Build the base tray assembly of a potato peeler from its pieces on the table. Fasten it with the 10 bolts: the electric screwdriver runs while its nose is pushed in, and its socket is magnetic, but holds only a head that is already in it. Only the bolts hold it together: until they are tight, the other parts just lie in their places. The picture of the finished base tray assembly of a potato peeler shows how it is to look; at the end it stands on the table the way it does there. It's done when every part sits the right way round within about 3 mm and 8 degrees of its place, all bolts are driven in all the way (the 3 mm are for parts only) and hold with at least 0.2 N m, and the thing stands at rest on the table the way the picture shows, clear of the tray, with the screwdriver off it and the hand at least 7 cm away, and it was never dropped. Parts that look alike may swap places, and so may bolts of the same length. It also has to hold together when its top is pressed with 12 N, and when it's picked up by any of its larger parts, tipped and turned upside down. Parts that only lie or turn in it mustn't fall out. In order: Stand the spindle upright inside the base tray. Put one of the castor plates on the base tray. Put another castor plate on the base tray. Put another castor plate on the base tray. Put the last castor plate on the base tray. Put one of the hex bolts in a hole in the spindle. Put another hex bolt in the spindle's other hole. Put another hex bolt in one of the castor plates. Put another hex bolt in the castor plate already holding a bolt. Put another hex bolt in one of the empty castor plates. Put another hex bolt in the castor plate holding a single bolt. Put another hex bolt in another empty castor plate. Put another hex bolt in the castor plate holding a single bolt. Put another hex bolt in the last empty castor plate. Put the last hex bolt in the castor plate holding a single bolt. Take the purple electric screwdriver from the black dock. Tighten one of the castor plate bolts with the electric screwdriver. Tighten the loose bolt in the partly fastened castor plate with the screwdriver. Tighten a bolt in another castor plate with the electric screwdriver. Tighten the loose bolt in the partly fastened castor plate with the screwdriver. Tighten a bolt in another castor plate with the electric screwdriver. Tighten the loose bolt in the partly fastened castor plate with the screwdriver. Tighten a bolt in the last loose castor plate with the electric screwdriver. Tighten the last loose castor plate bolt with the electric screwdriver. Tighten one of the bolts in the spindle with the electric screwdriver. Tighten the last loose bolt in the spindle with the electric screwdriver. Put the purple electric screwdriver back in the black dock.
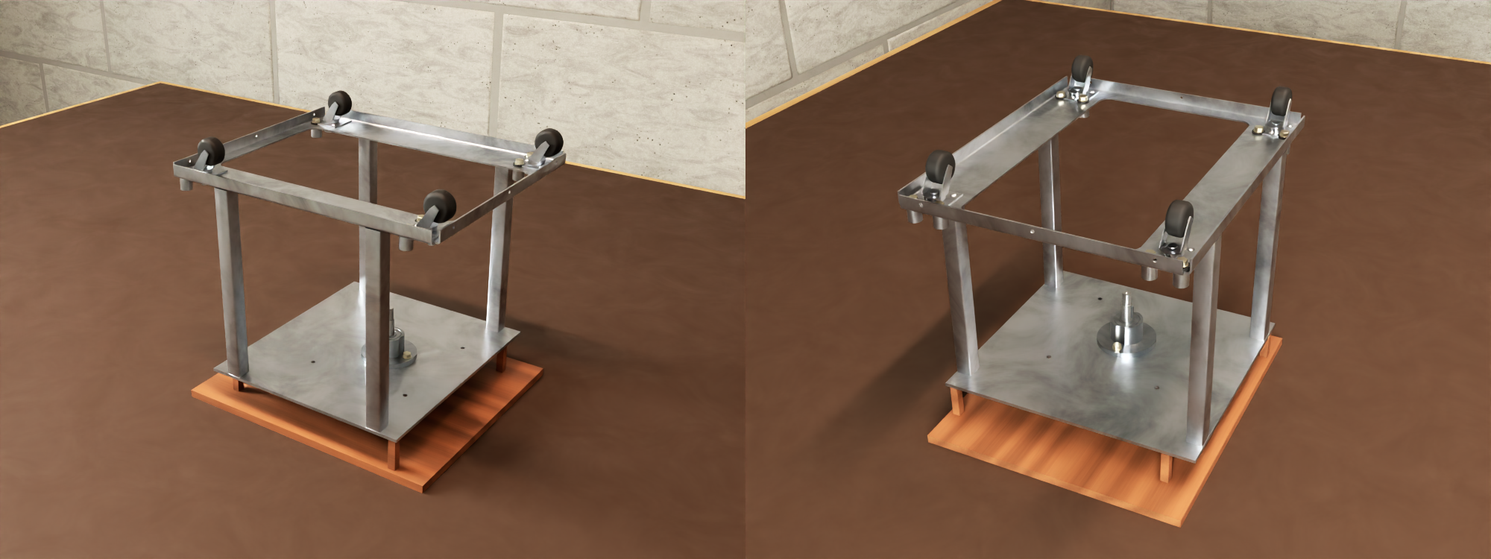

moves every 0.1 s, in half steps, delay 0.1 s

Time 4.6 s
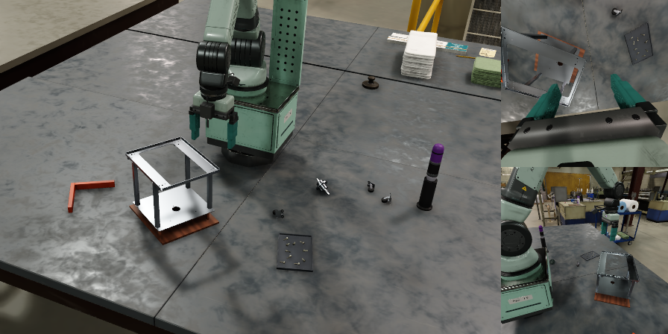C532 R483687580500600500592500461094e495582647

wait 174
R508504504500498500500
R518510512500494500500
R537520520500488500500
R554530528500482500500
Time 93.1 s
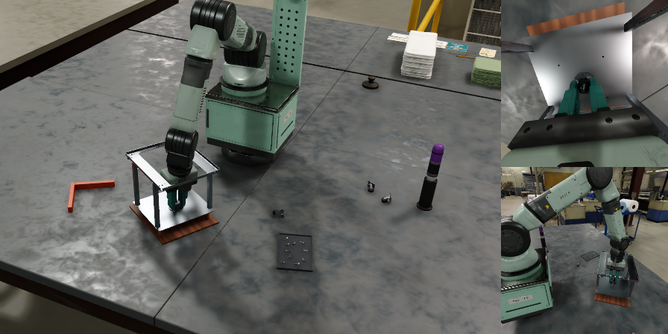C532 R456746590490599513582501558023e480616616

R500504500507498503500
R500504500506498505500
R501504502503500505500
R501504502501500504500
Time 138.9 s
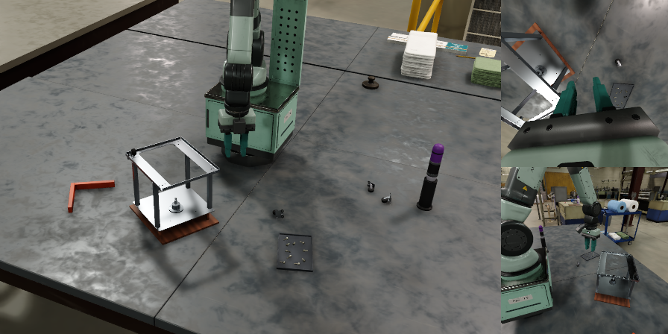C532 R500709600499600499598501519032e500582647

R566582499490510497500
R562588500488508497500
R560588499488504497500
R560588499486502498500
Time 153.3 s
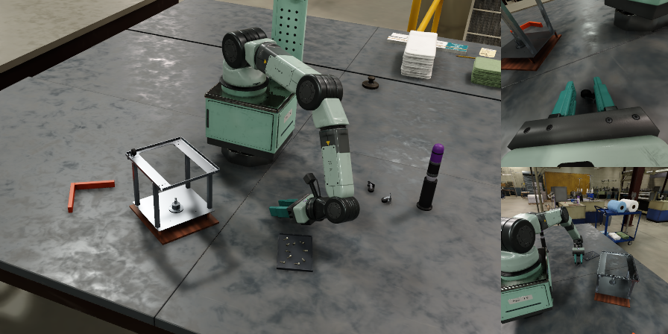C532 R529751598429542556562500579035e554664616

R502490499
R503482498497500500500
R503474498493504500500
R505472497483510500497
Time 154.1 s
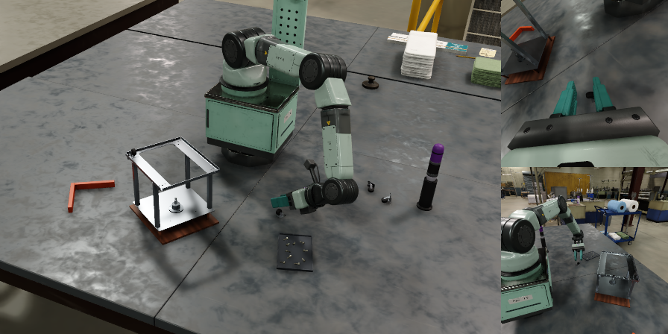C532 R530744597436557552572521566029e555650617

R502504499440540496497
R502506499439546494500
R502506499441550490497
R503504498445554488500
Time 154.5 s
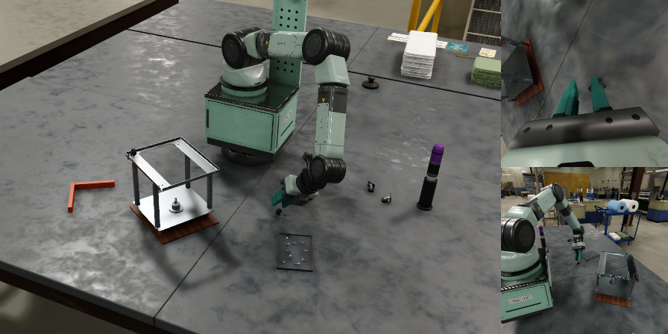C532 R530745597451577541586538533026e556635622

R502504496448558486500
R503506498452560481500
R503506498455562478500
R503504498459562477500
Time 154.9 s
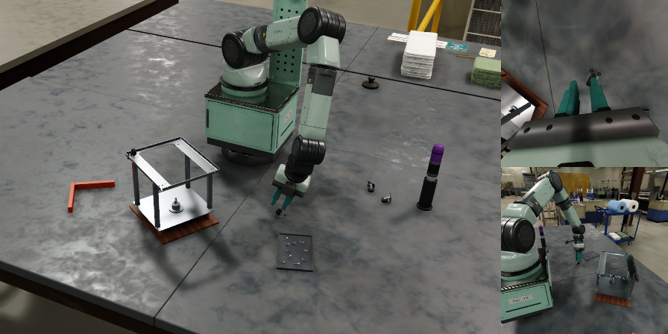C532 R531747597473593524593531480023e552622626

R500504497465558476503
R500502497473546480500
R500502497481534484500
R502502499490520490497
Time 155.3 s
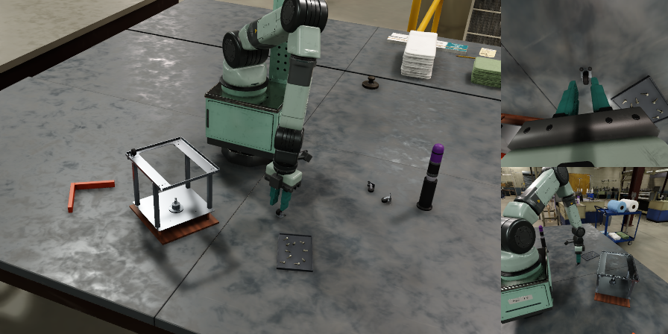C532 R531748596495600505579507439026e539613623

hold
R501500502499502498500
hold
R500500500
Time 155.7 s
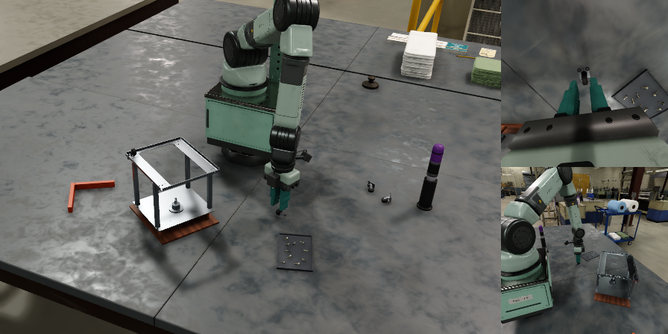C532 R531748596500600500573500431023e534612622

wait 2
R500500500500500500503
hold
R500500500500500500497
hold
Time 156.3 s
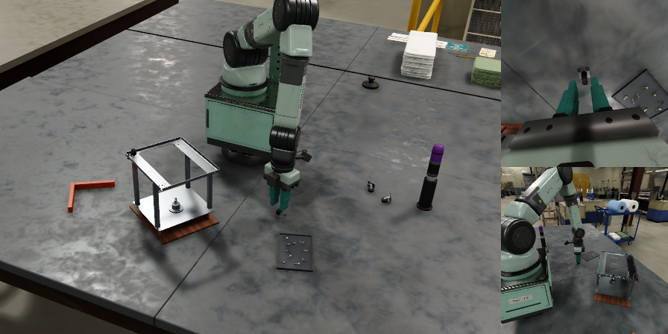C532 R531748596500600500573500431026e534612622

hold
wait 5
R500500500500500500503
hold
hold
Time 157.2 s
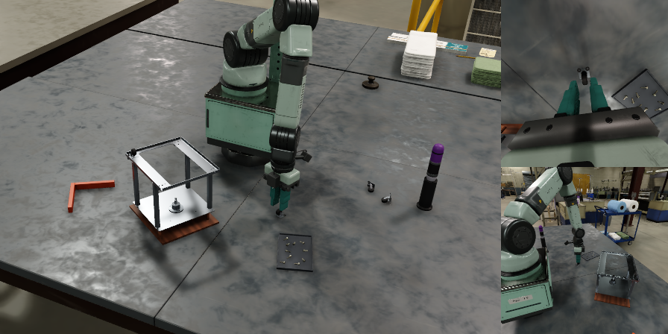C532 R531748596500600500573500431023e534612622

R500500500500500500497
hold
hold
hold
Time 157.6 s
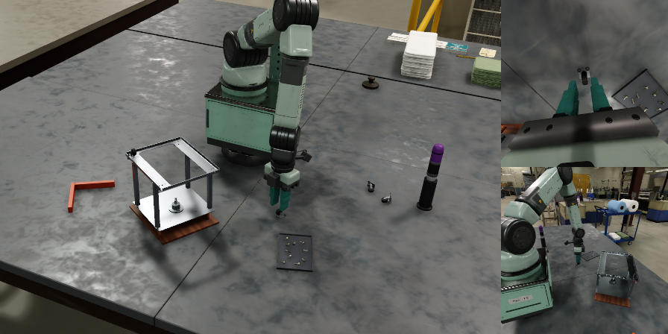C532 R531748596500600500573500431026e534612622

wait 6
R500502500
R501508502
R501516502
R502524499
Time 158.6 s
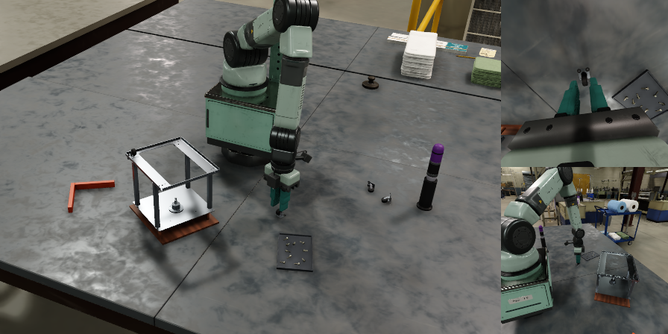C532 R531748596500600500573500431023e533612621

R502526499
R500522500
R500516500
hold
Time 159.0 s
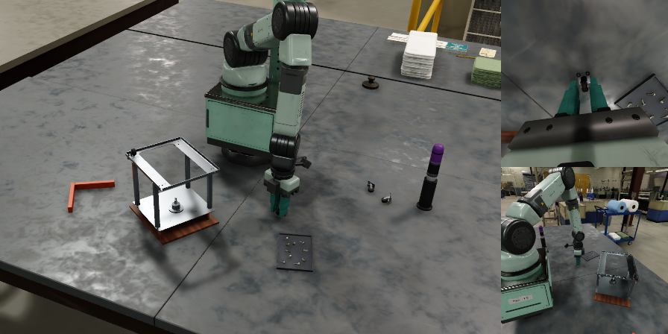C532 R531754596500600500573500431023e533616618

hold
R500500500500500500477
hold
hold
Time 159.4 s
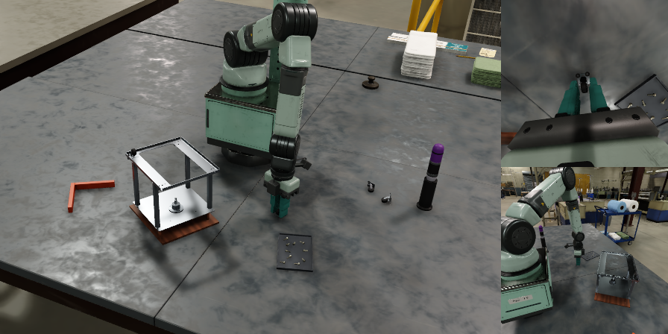C532 R531754596500600500573500431014e533617618

hold
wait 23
R500492500
R498484501
R494468499500496500500
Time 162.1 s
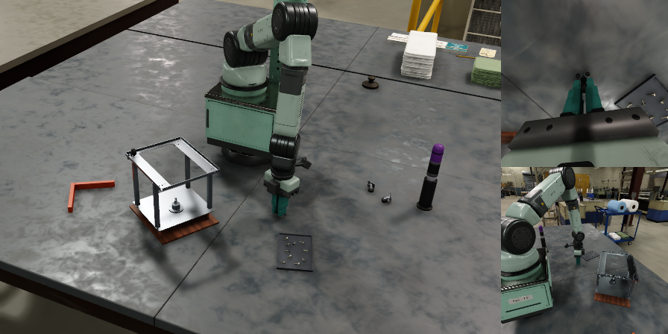C532 R531754596500600500573500431011e533617618

R487450495500492500500
R475432489500488500500
R461420484500482500500
R452416478501476502500
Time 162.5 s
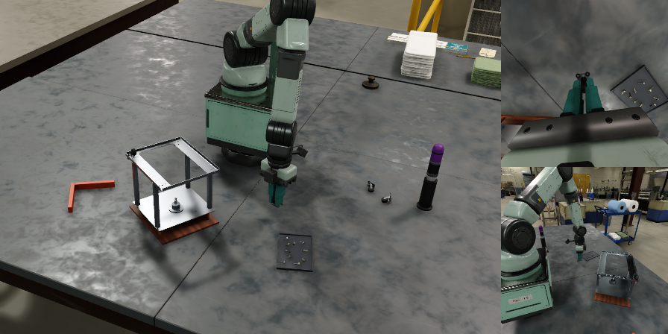C532 R527742595500600500577500437011e531608623

R447414477501472502500
R441410473500470500500
R441410473500472500500e462452540
R441410473500472500500
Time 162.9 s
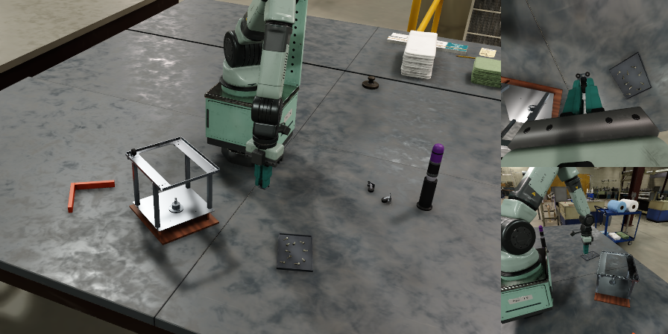C532 R516723590500600500588500453011e524596631

R440412474501470502500
R437426474501468502500
R429436470500464500500
R421458465500460500500
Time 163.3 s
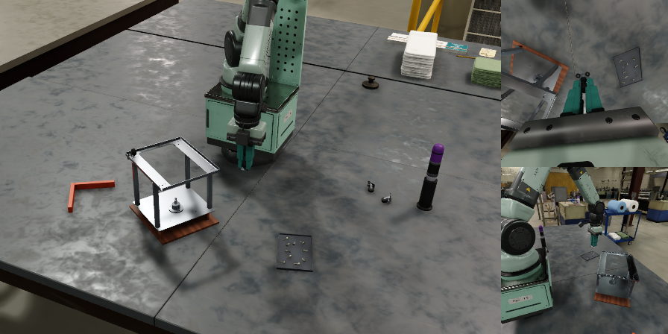C532 R503706584500600500597500475011e515588639

R412478462500456500500
R406492459500454500500
R403496457500452500500
R400498456500448500500
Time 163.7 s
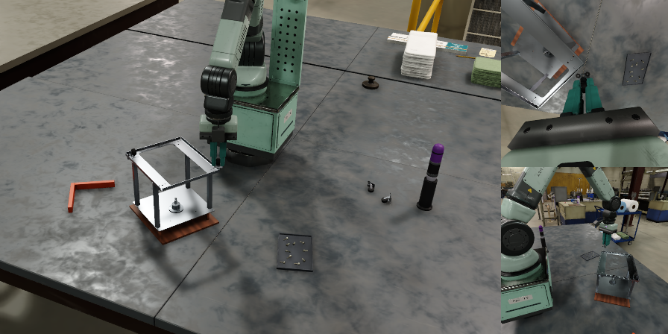C532 R487701577500600500600500503011e504589636

R400500456500448500500
R403504457498452501500
R408508460498454501500
R422512467498460501500
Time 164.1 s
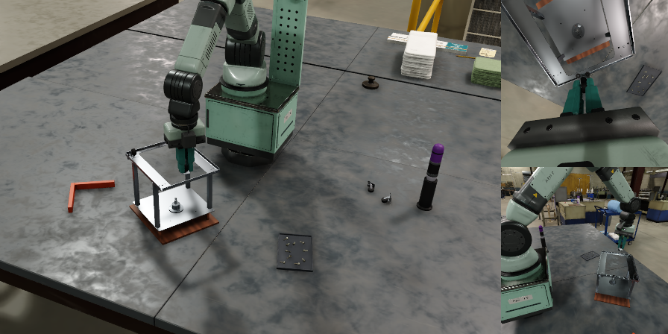C532 R466701568500600500592500538011e490595630

R444518476500472500500e466532477
R468520486500484500500
R487516492
R498508497498498501500
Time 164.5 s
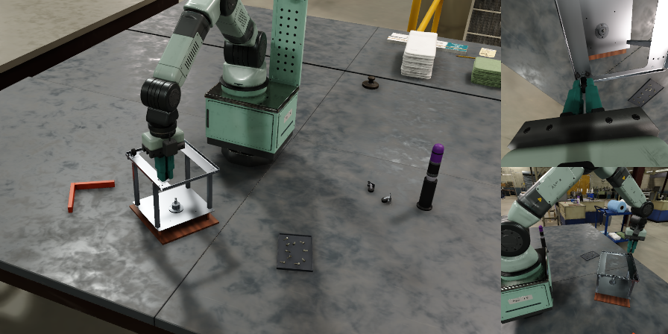C532 R453705563501600500581499558011e482602625

R500504500
hold
hold
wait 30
R500504500
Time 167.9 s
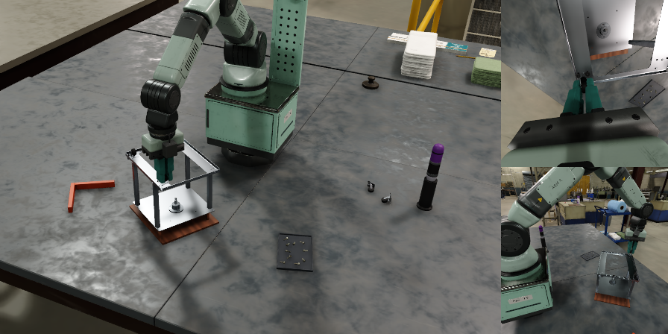C532 R453706563500600500581500558011e482603625

R502508499
R502510499
R502510499
R500508500
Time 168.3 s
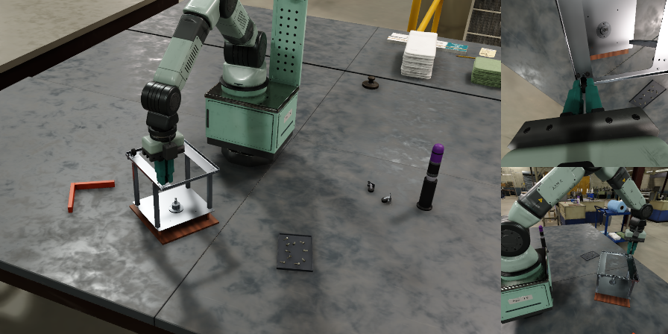C532 R453707562500600500581500558011e481603624

hold
R500502500
R500502500
R500502500
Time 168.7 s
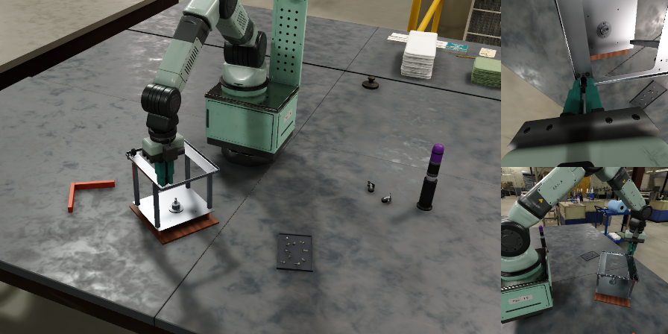C532 R453708562500600500581500558011e481604624

R500502500
R500502500
R500502500
hold
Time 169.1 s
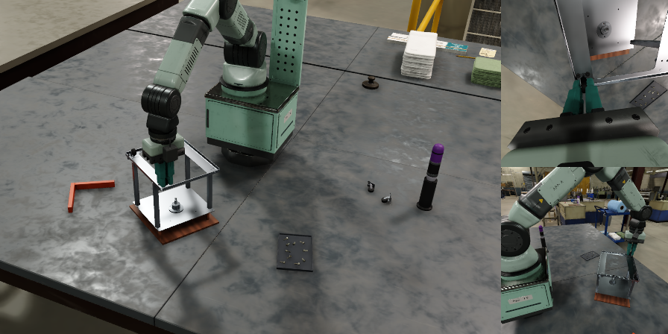C532 R453709562500600500581500558011e481604624

R499502498
hold
R500502500
hold
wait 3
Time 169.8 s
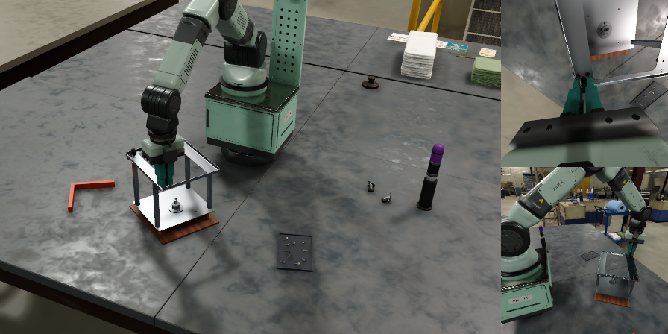C532 R453709562500600500581500558011e481604624

hold
hold
hold
R500502500
R500504500
hold
R500506500
R500504500
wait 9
Re482500506
hold
hold
hold
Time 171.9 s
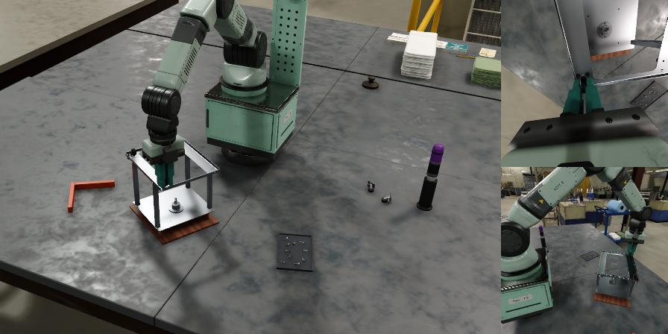C532 R453709562500600500581500558011e479604624

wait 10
R500502500500500500521
hold
hold
hold
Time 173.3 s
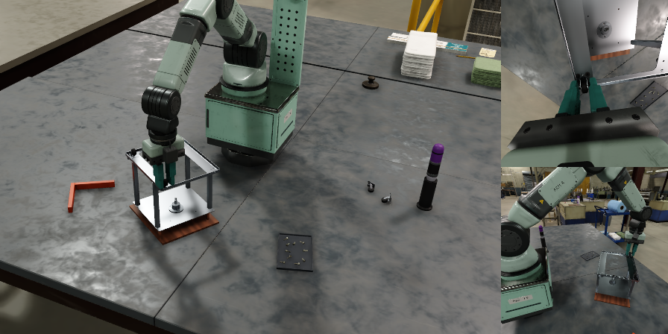C532 R453709562500600500581500558029e479604624

hold
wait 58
R500492500
R501482502
R508470504500496500500
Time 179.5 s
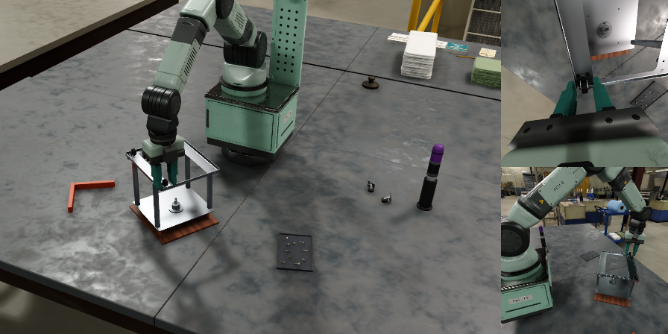C532 R453709562500600500581500558032e479604625

R523464511499492498500
R541466520500484497500
R560474529499478496500
R580486536499470496500
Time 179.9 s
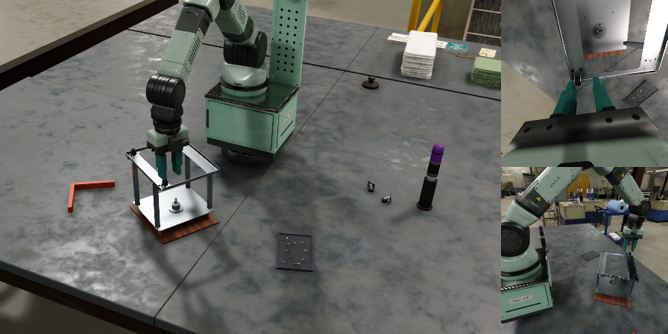C532 R457702565501600500578500563032e481599629

R592496542498466494500
R597506543500464493500
R593510544500466493500
R597514546499466496500
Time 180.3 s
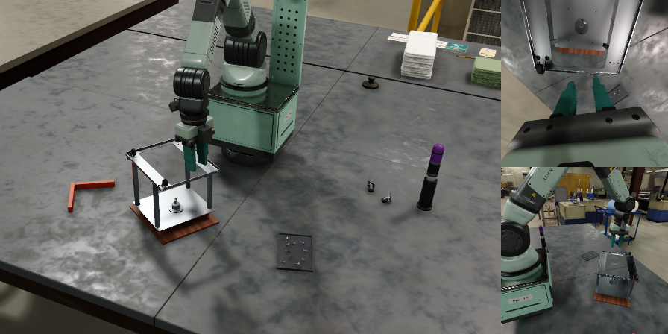C532 R475701573505600499561498579032e486591636

R597514546499466496500
R596520545500466493500
R590524544500466493500
R589530545499468496500
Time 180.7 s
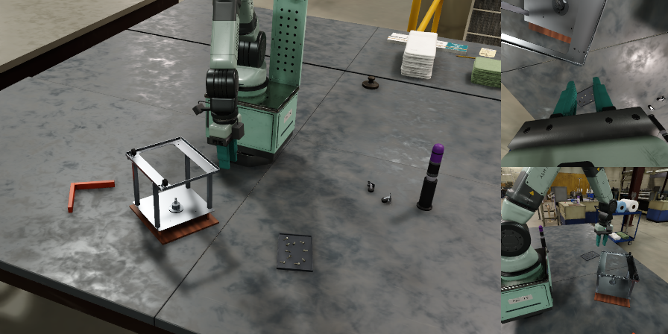C532 R493704581508600500542496591032e491588639

R591534545499468496500
R590538544499468496500
R589538542501468494500
R589536542501468494500
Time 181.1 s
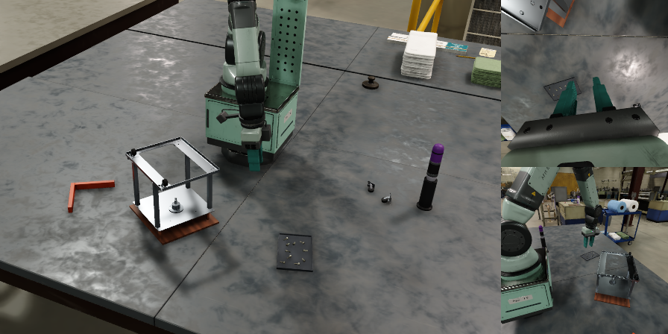C532 R515711592512599502516496599032e496588638

R589534542499470496500
R589536542499470496500
R590538539499470496500
R591538541499468496500
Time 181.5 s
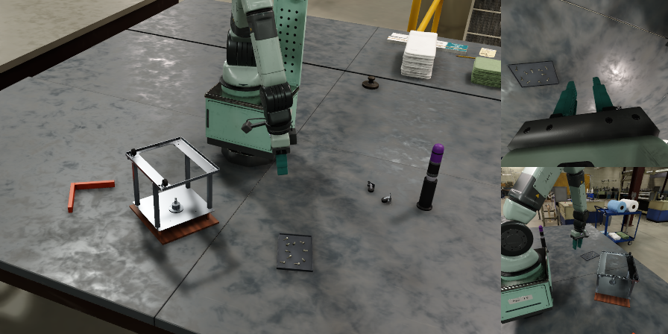C532 R531718599514599505496496600032e504591634

R591538541499468496500
R590536539499470496500
R588536540500470497500
R589536542500470497500
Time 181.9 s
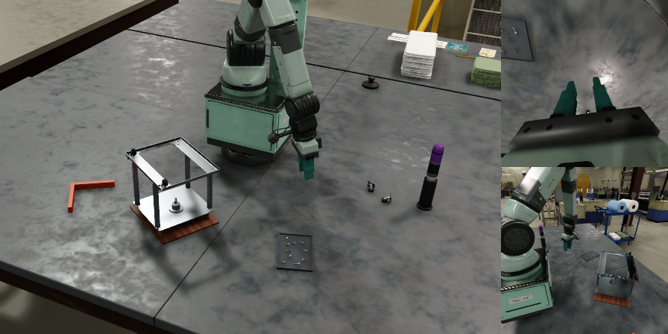C532 R553727609515598508470497595032e515597628

R589536542499470496500
R589536542499470496500e576534497
R591538541500470497500
R590538539499470498500
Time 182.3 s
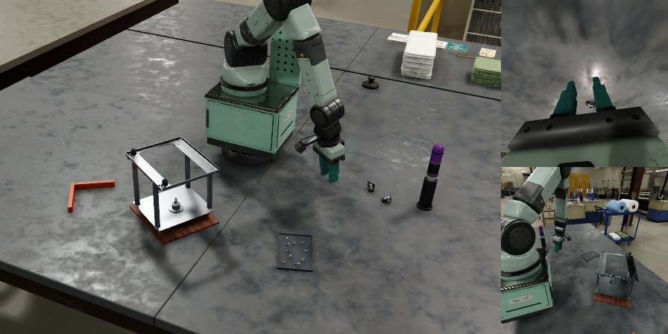C532 R571735618515598512450497586032e530604626

R589536542499470498500
R587534543499470496500
R586536542499472496500
R578534537499474498500
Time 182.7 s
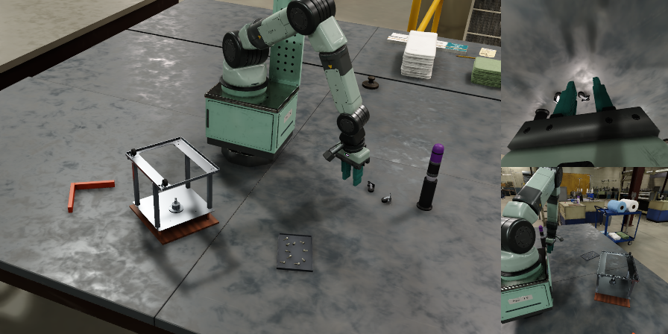C532 R591743626514598515432498573032e546613628

R569530532499478498500
R551522523499484498500
R529514513500490500500
R516506508
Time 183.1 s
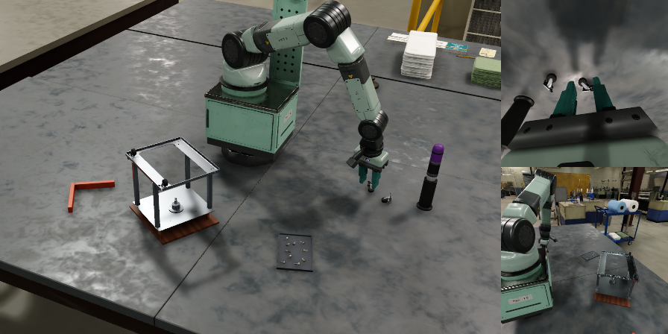C532 R605749633512598516421499561032e557621630

hold
hold
hold
hold
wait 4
